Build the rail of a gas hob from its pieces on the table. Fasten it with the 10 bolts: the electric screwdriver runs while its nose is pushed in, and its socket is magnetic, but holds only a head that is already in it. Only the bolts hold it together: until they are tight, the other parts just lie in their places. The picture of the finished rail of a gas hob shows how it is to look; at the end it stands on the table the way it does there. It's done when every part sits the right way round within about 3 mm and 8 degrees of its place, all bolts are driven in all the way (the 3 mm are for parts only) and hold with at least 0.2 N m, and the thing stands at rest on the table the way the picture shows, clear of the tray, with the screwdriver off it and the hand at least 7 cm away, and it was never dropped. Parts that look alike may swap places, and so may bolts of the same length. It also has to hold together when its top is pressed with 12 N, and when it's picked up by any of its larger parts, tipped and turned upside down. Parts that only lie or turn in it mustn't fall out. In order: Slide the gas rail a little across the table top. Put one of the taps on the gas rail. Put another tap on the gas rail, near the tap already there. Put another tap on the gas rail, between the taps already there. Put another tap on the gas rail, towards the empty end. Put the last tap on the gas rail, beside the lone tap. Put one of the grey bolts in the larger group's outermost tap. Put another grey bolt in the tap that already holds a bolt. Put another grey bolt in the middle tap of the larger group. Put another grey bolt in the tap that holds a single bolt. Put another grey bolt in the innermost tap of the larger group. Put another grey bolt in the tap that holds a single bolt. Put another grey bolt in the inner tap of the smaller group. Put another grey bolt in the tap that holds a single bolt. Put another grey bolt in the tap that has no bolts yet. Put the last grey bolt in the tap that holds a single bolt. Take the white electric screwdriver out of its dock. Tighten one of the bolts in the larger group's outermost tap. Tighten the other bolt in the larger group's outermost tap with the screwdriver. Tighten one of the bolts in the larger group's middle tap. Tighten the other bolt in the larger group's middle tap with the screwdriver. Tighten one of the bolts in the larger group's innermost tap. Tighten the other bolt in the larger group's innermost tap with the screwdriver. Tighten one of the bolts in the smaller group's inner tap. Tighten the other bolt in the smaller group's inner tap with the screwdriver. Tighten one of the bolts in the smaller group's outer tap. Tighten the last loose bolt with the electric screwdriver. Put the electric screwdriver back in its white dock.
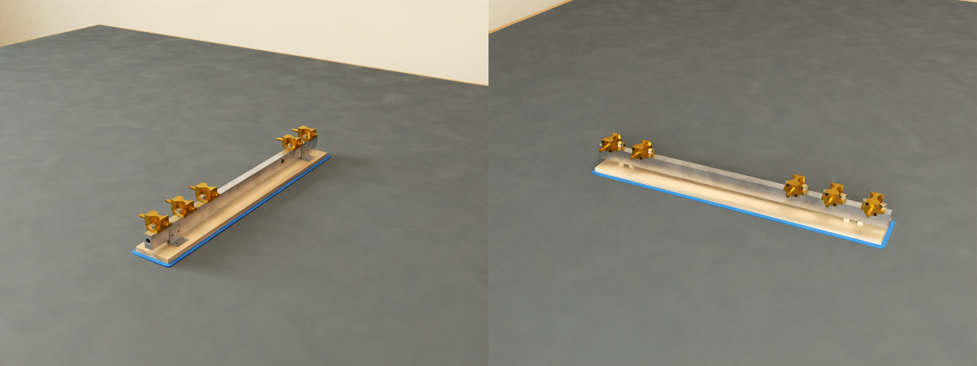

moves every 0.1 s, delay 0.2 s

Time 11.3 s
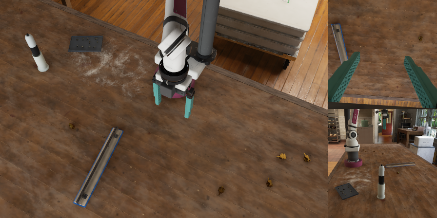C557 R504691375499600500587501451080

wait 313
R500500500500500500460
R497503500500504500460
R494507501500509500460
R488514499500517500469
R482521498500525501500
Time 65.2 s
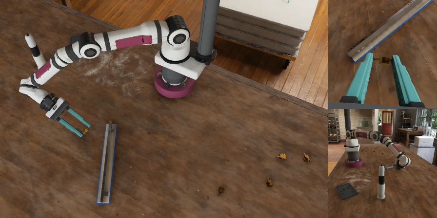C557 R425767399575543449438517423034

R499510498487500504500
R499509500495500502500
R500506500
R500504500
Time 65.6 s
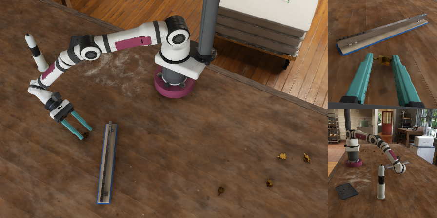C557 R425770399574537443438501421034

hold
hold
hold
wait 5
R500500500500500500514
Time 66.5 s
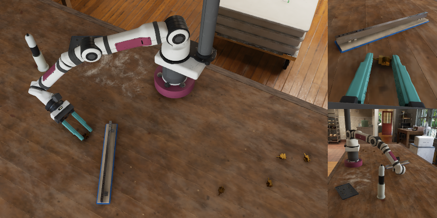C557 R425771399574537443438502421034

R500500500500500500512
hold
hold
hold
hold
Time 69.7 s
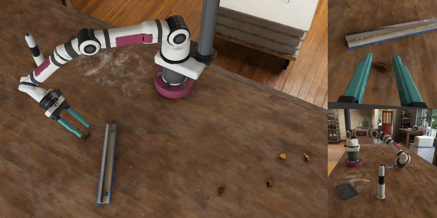C557 R424764400570563466466489407025

R499499499499465530500
R499499499498464529500
R499499499497464528500
R499500499496465527500
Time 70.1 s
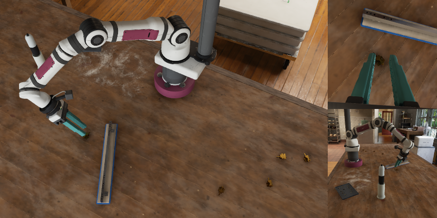C557 R424764399543590496523484404025

R499503499495469523500
R499505499496475517500
R499506499498484511500
R499506499499492506500
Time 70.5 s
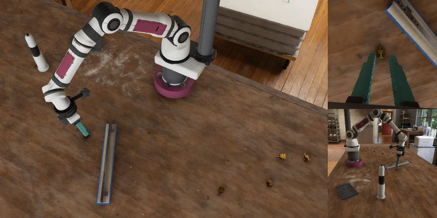C557 R423765399507600502570496429025

R500505499
hold
R500501500500500500500
hold
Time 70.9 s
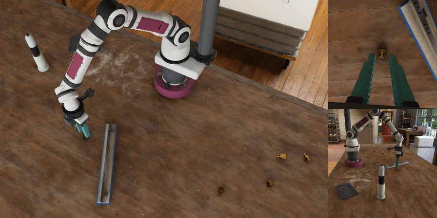C557 R423767398499600501578501437025

R500500501
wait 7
R500501500
R500504499
R500507499
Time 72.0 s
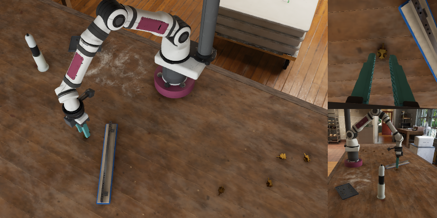C557 R423767398499600501578501437025

R500509500499501500500
R499510500
R500508500500501500500
R500504500
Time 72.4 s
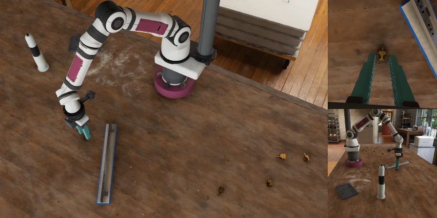C557 R423771398500600500577500437025

hold
hold
R500500500500500500475
hold
hold
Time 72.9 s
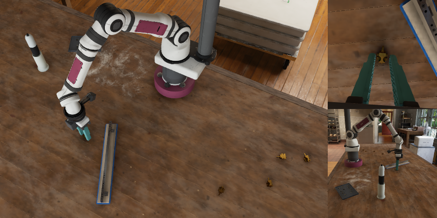C557 R423772398499600500577501436025

hold
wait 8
R500498500
R500494500
R501489498500496500500
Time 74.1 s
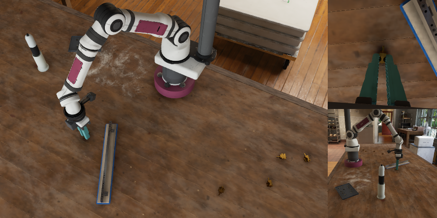C557 R423772398499600500577501436011

R503485495500491500500
R506484489500482500500
R509486483500473500500
R513491477500464500500
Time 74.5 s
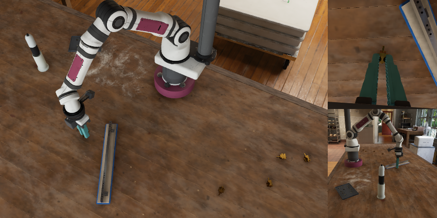C557 R424767397499600500583501444011

R515495473500457500500
R516498471500455500500
R516498471500455499500
R516496472499454499500
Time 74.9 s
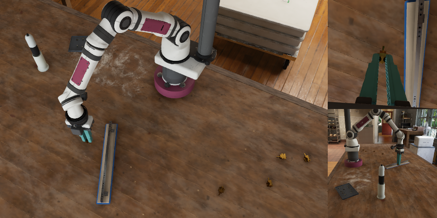C557 R430763386499600500600501499011

R515494472499454500500
R514493471499454500500
R515494469499454500500
R516495470499456500500
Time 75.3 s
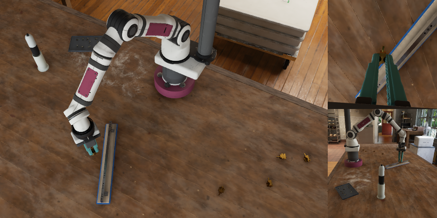C557 R437761373499600500577500564011

R516496472500458499500
R513500477500465499500
R509502484499474500500
R506503491499484500500
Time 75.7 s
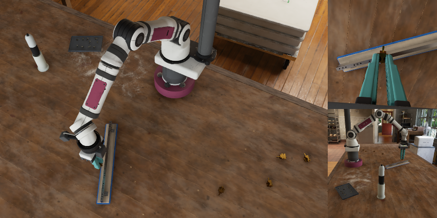C557 R444759359500600501517499599011

R503502495499492500500
R501501498
hold
R500500500500500500500
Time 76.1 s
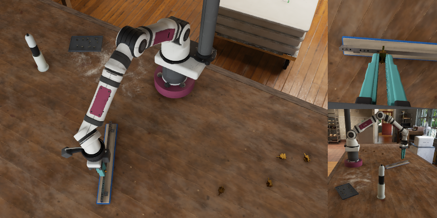C557 R446760357500600499501501600011

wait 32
R500502500
R500505500
R500508501499500500500
R500510500
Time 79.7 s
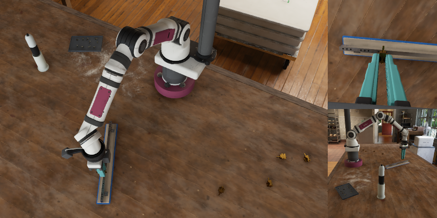C557 R446761357500600499501501600011

R499508499499501500500
R499505499
R499504500499500500500
R500504500
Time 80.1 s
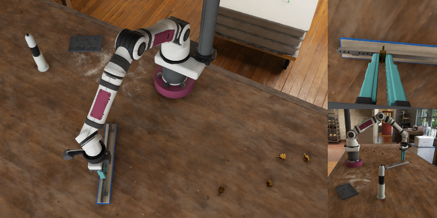C557 R446765357500600498502502600011

R500503500
R500502500
R500503501
hold
hold
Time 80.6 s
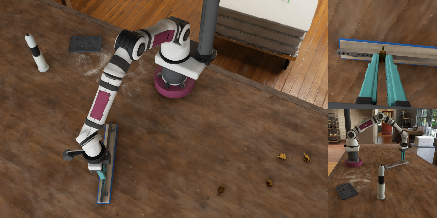C557 R446766357500600498501502600011

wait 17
R500503501500500499500
R500503501499500497500
R500503500498500496500
R500503500498500496500
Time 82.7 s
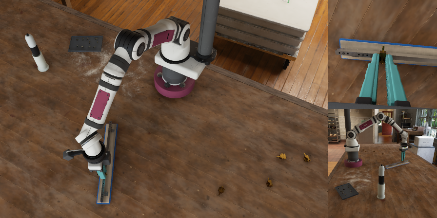C557 R446766357502600496501503600011

hold
R501503499
hold
hold
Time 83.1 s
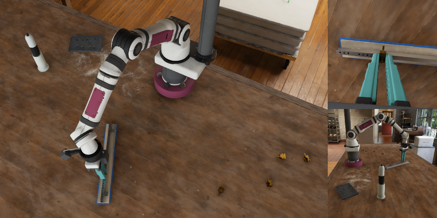C557 R446766357506600494502505600011

R501503499500500500500
R502503499501500502500
R502503499502500503500
R501503500502500503500
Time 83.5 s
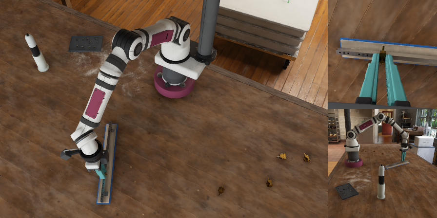C557 R446766357505600495502505600011

R500503500501500502500
hold
R499503501
hold
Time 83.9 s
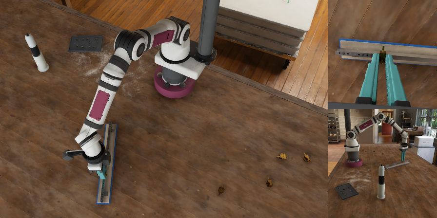C557 R446766357501600498502502600011

hold
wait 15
R499503501501500501514
R499502501501500501507
R500501501
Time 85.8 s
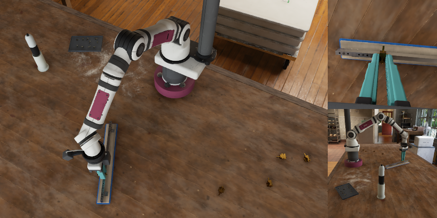C557 R446766357501600497502503600011

hold
hold
hold
hold
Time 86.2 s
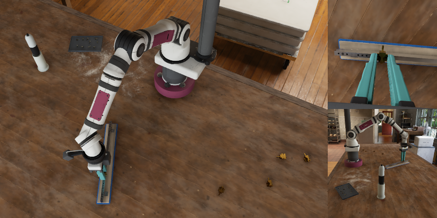C557 R446766357501600498502502600018

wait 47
R500499500
R500497499
R501495499
R503490499500502500500
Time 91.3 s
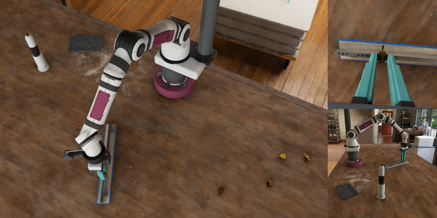C557 R446766357501600498502502600018

R508485500500505500507
R518485499500510500500
R529490497500517499500
R538497495500523499500
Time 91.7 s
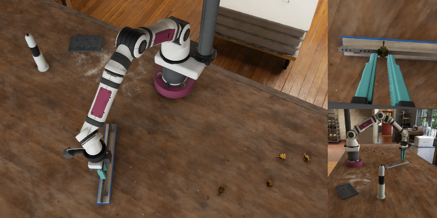C557 R448761357500600498507502600023

R544501494501527499500
R548502494501528499500
R550503494501529499500
R551503495501529499500
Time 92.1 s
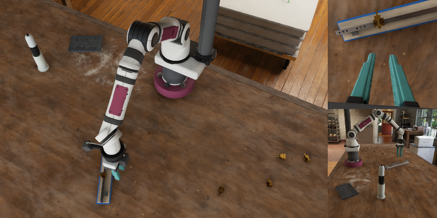C557 R466759354500600498542502591025

R552502496500529498500
R552501496500529498500
R552501496501529499500
R552501495501529499500
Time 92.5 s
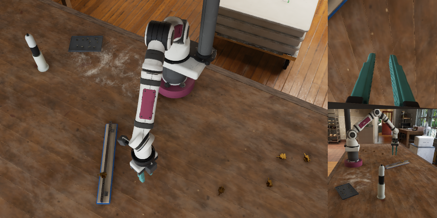C557 R488760352499600498577502564025

R551502494500529499500
R550503495500529499500
R550503496500529498500
R550502494500529498500
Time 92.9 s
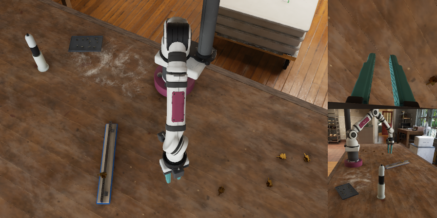C557 R510761350498600500597502525025

R550503493500529499500
R547504493500528499500
R543505494500526499500
R535507495500521499500
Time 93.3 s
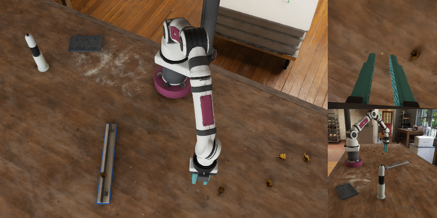C557 R532762348498600500598502481025

R526509497499515499500
R514510498499508499500
R506508499
R502504500500501499500
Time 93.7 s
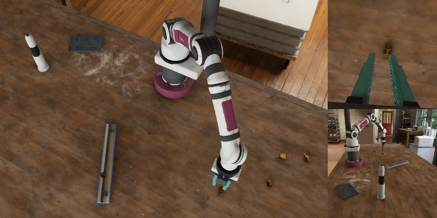C557 R545765347498600500589502454025

hold
hold
hold
hold
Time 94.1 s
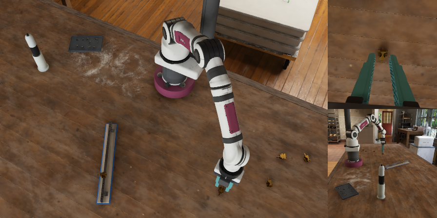C557 R546767346499600501588501453025

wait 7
R500503499
R499506499
R499509499
R499511500
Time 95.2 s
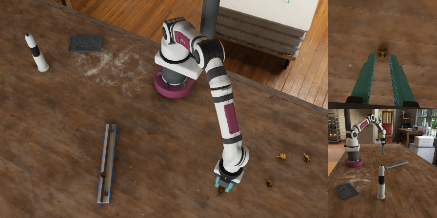C557 R546768346499600500588501453025

R500509500
R500505500
R500503500
hold
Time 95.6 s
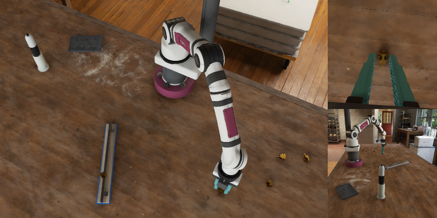C557 R545772346499600501588501453025

hold
R500500500500500500475
hold
hold
hold
